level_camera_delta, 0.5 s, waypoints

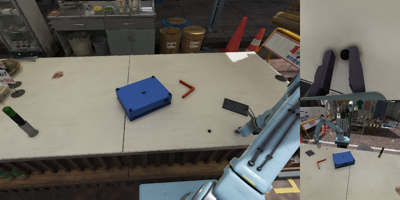R 500 682 438, -24 91 35, 83 0 55, 24. Base. Camera 704, 0 72 70, 100 0 0

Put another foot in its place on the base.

R500511500 B500500500
